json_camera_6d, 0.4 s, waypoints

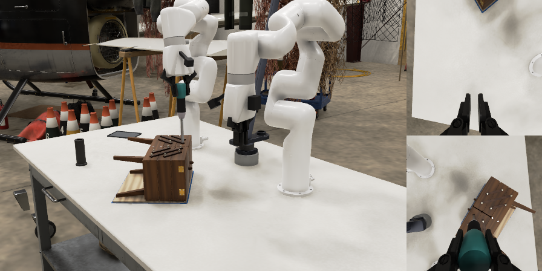R -80 -163 1608, 12 99 6, -88 14 -46, 36. L 104 1 1279, 1 96 27, 62 -22 75, 12. Camera 635, -2 -96 -27
{"right": {"position": [-0.080, -0.163, 1.608], "rotation": [0.459, -0.001, -0.888, -0.880, 0.139, -0.455], "gripper": 0.036}, "left": {"position": [0.104, 0.001, 1.279], "rotation": [-0.782, -0.156, 0.604, 0.623, -0.219, 0.751], "gripper": 0.012}}

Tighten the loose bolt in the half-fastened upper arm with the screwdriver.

{"right": {"position": [-0.082, -0.179, 1.605], "rotation": [0.459, 0.013, -0.888, -0.880, 0.144, -0.453], "gripper": 0.027}, "left": {"position": [0.104, 0.001, 1.279], "rotation": [-0.782, -0.156, 0.604, 0.623, -0.219, 0.751], "gripper": 0.012}}
